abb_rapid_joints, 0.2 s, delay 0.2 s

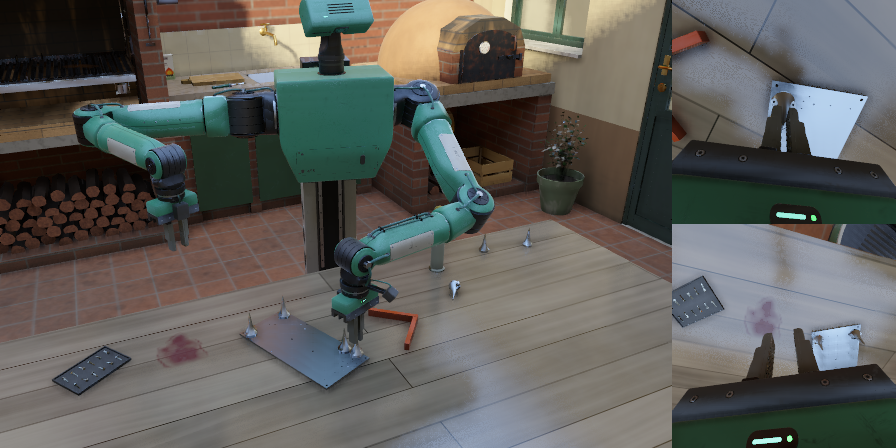R joints 96 88 -99 127 -92 88 1, 407 -432 1007, 0 0 -100, -62 79 0, 24. L joints 62 9 -77 76 60 -90 102, 609 -30 829, 1 1 -100, 62 -79 0, 7. Torso joints 673. Base. Camera 1727 -216 1637, -90 12 -42, 14 99 -2
T_ROB_R: MoveAbsJ [96.5,87.9,-99.4,127.3,-91.7,87.6,1.2], vmax, fine, tool0;
T_ROB_R: g_MoveTo 24.0;
T_ROB_L: MoveAbsJ [61.7,9.1,-77.2,75.7,60.5,-90.0,101.6], vmax, fine, tool0;
T_ROB_L: g_MoveTo 7.0;
Set_torso [673.0];
Set_base [0.0,0.0,0.0];

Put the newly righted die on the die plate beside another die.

T_ROB_L: MoveAbsJ [61.2,9.3,-77.4,75.8,60.1,-89.6,101.6], vmax, fine, tool0;
T_ROB_L: g_MoveTo 0.0;
